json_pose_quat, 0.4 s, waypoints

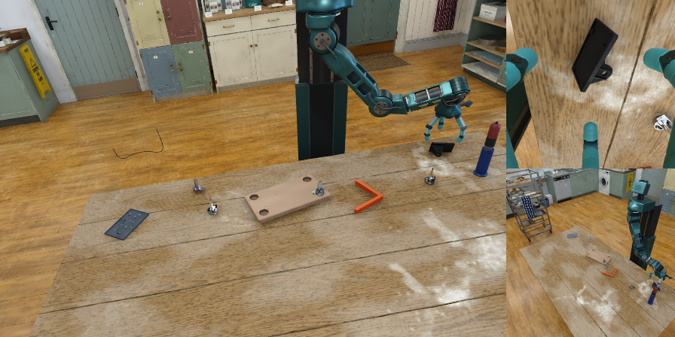R 98 484 96, 0 0 -100, 98 -20 0, 115, tips 0 -66 152, 57 33 152, -57 33 153. Base. Camera 1420 -88 870, -81 -15 -56, -10 99 -11
{"arm": {"position": [0.098, 0.484, 0.096], "rotation": [0.001, 0.773, 0.634, 0.000], "gripper": 0.115, "thumb": [0.000, -0.066, 0.152], "index": [0.057, 0.033, 0.152], "middle": [-0.057, 0.033, 0.153]}, "base": [0.000, 0.000, 0.000]}

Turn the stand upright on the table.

{"arm": {"position": [0.083, 0.497, 0.088], "rotation": [-0.001, 0.757, 0.653, -0.001], "middle": [-0.057, 0.033, 0.152]}}
